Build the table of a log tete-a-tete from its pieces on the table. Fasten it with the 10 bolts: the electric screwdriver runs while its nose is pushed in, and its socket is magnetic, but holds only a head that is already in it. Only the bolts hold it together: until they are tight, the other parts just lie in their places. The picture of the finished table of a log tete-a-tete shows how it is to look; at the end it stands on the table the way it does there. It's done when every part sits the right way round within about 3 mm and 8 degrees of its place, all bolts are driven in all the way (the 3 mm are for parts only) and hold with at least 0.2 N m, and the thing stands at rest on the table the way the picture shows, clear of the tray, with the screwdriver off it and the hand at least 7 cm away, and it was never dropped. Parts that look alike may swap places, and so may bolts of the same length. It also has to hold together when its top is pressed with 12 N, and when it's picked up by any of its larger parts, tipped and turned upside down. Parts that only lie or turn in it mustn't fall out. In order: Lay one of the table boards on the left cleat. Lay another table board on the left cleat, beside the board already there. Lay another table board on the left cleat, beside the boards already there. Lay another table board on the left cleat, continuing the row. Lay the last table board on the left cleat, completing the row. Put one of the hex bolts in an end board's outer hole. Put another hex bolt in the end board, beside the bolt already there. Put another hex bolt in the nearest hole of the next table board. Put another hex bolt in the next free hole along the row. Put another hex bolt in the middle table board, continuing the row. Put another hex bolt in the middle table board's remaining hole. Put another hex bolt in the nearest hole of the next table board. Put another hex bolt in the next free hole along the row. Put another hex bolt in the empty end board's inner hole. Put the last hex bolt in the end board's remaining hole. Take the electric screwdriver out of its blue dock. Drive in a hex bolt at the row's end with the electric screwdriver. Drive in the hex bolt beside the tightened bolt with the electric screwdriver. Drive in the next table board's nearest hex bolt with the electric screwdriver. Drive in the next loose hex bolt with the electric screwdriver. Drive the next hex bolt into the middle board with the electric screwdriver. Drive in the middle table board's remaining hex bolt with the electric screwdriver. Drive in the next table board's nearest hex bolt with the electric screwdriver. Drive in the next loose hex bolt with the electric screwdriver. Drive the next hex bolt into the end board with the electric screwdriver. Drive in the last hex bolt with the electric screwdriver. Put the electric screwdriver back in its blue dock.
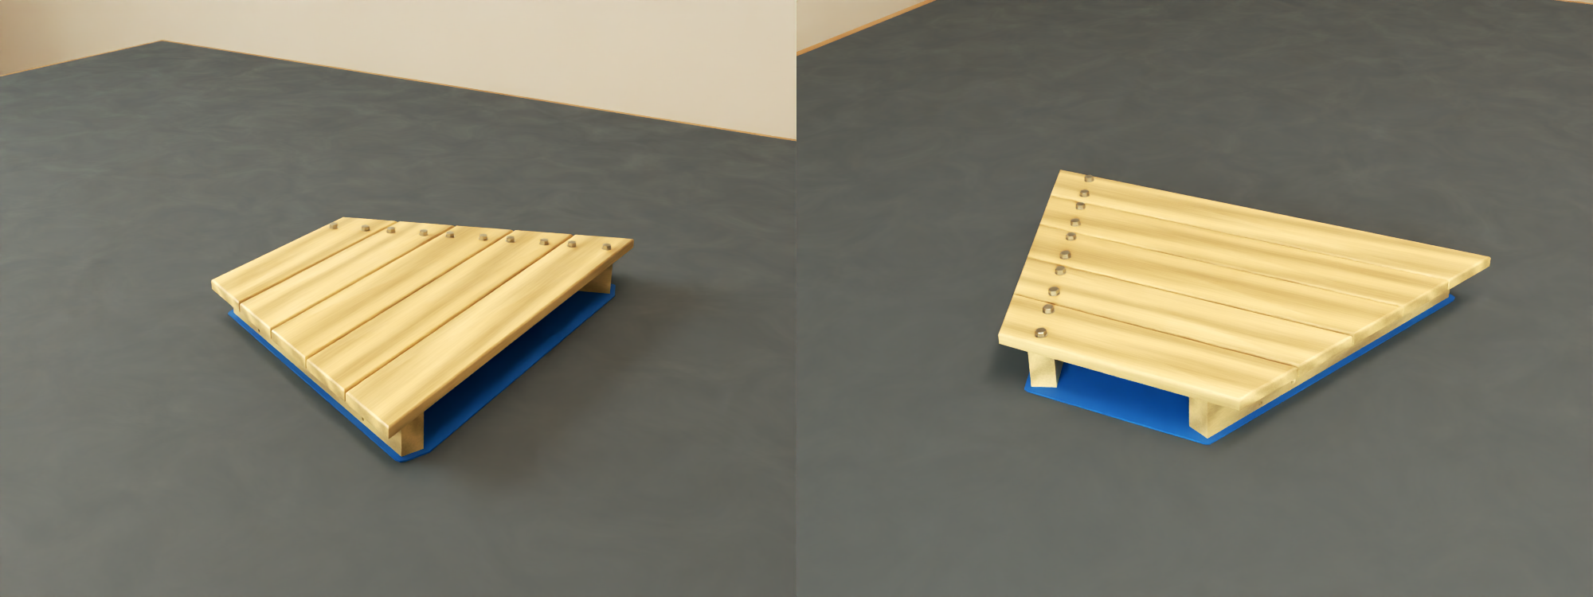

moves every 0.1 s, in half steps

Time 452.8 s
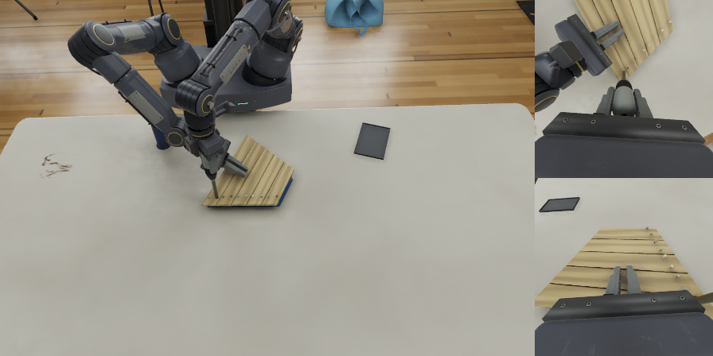C551 R476745451580557481476500403010e384650480 L456712429500600500559500419033e497632492

hold
hold
hold
L501512502
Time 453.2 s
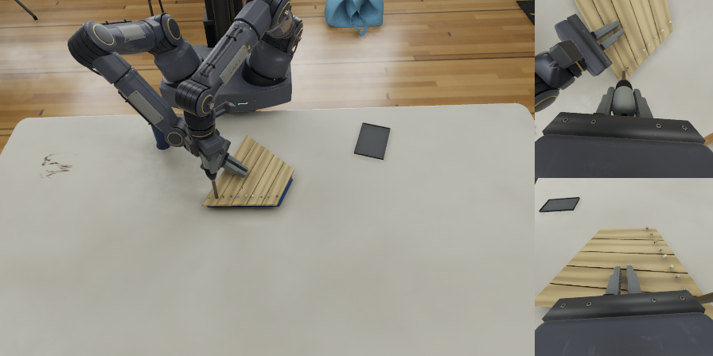C551 R476745451580557481476500403010e384650480 L456712429500600500559500419033e497632492

hold
hold
hold
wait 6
L500506504
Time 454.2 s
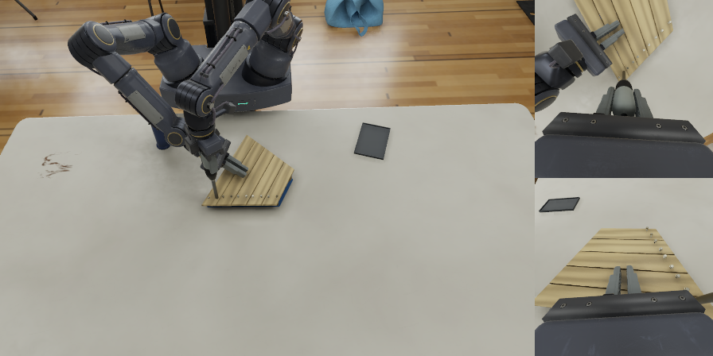C551 R476745451580557481476500403010e384650480 L456712429500600500559500419033e497632492

L499500503
L499490503
L502482504
L509478504
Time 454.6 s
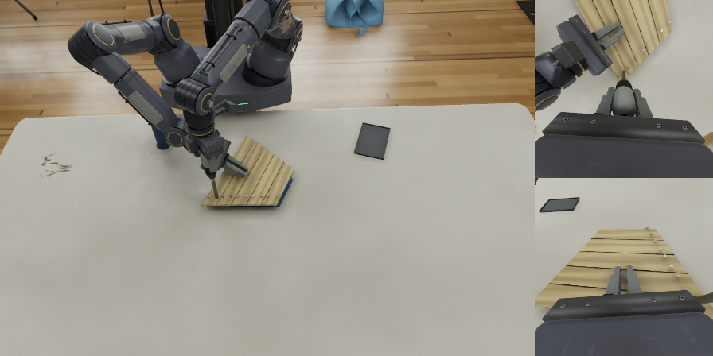C551 R477745450580557481476500403010e384650481 L456711429500600500559500419033e497631493

L518476504
L524488504
L523494502
L516498501
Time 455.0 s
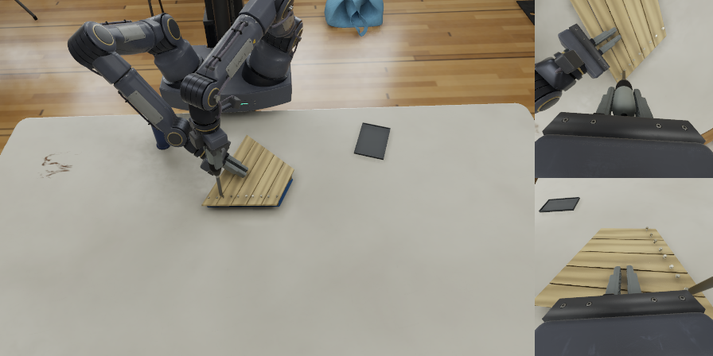C551 R476745450580557481476500403010e384650481 L460707429500600500559500419033e500629494

hold
hold
hold
hold
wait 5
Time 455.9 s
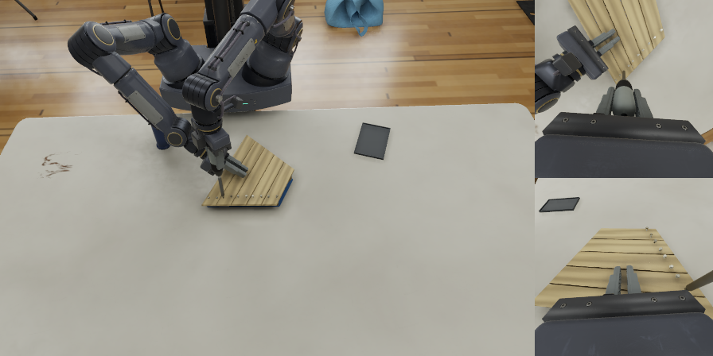C551 R476745450580557481476500403010e384650481 L461708429500600500559500419033e500629494

hold
hold
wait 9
L501500502
L499510503
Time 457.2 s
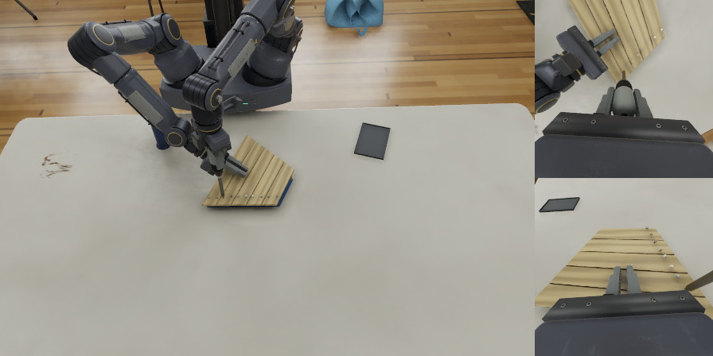C551 R476745450580557481476500403010e384650480 L461708429500600500559500419033e500629494

L499516503
L501514502
L501514502
hold
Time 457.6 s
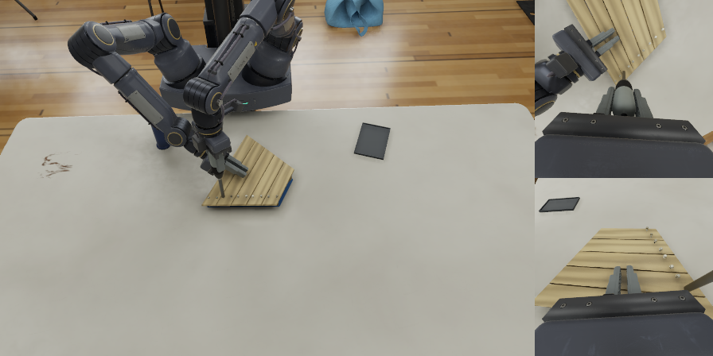C551 R476745451580557481476500403010e384650480 L461710429500600500559500419033e500630493

L499510503
hold
L499510503
hold
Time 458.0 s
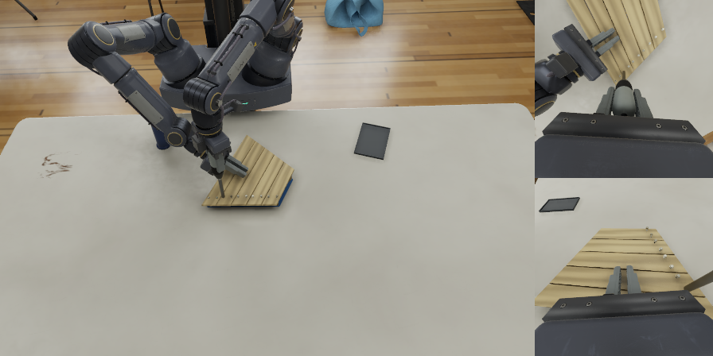C551 R477745451580557481476500403010e384650480 L460711429500600500559500419033e500630493

L502512504
hold
hold
hold
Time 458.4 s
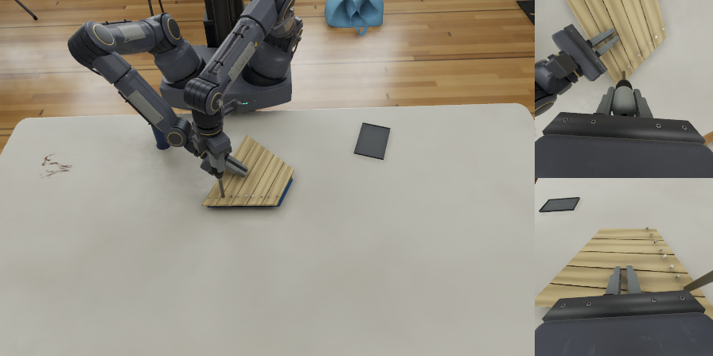C551 R476745451580557481476500403010e384650480 L461711429500600500559500419033e500630493

hold
hold
hold
L499512503
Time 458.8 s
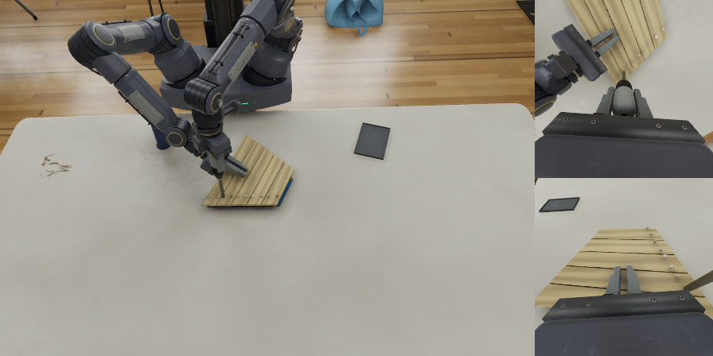C551 R476745451580557481476500403010e384650480 L461711429500600500559500419033e500630493

hold
hold
hold
hold
